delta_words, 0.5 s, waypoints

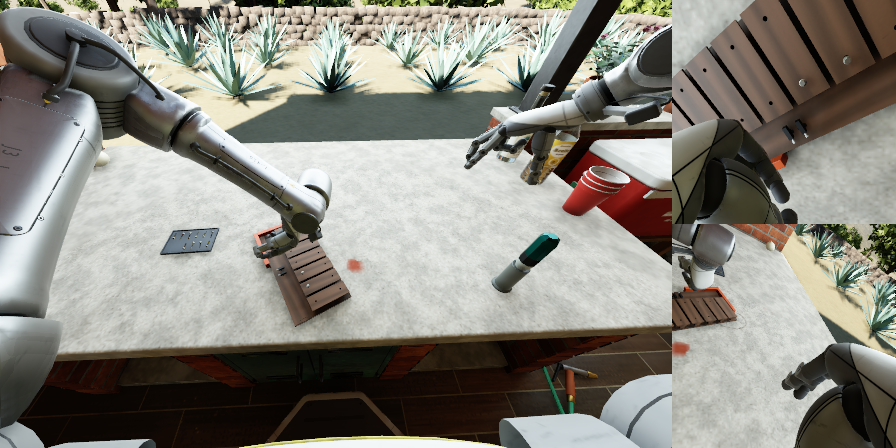R 355 270 419, 0 100 0, -79 0 61, 104, tips 9 -10 133, 26 112 135, 7 112 136, -11 43 71. L -195 467 338, -85 38 -38, -17 -86 -47, 0, tips 18 -39 123, 19 -63 124, 7 -47 80, -11 -44 71. Base. Camera 551, 0 72 69, 100 0 0

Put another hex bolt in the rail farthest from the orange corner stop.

R right 0 tipaway 0 close 1t500500501i500500500m500500500r500500499 L left 79 up 1 away 39 tipnear 23 cw 4 tipright 24 open 1t500501500i500500500m500500500r500501499 B500500500
